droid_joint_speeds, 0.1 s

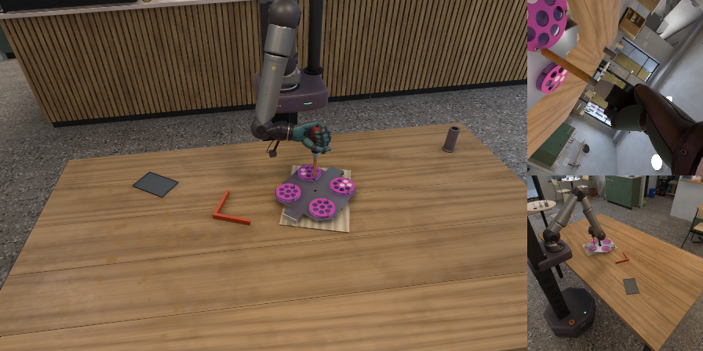R joints 6 47 -15 115 -93 -93 -68, 491 98 192, 75 64 -15, -65 76 -4, 0, tips 36 62 103, 20 35 72, 5 34 71, -9 31 66, -22 31 61. Torso joints 674. Base. Camera 1455 -187 877, -78 5 -62, 10 99 -4

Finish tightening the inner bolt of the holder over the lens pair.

[0.01, 0.04, 0.00, -0.02, 0.00, 0.00, -0.02, 1.00, 0.000, 0.000, 0.000, 0.000, 0.000, 0.000, 0.000, 0.000, 0.000, 0.000, 0.000, 0.000, 0.000, 0.000, 0.000, 0.000, 0.000, 0.000, 0.00]
